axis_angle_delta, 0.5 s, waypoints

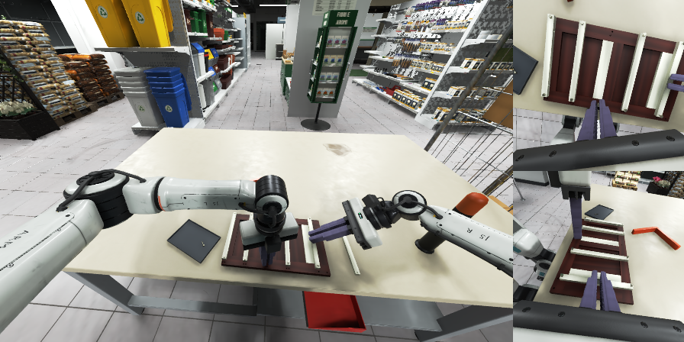R 466 -152 38, 2 75 -66, 100 -2 1, 7. L 388 -6 33, 0 0 -100, 30 -95 0, 6. Base. Head 4 38. Camera 155 6 532, 79 6 -61, 7 -100 0

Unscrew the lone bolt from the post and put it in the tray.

right position: -0.2 -0.1 -0.7; rotation: -0.84 0.55 -0.03 0.9; gripper: 0.9
left position: 0.1 0.0 0.1; rotation: 0.01 0.00 1.00 32.5; gripper: 0.0
base: 0.0 0.0 0.0
head: -0.1 0.0
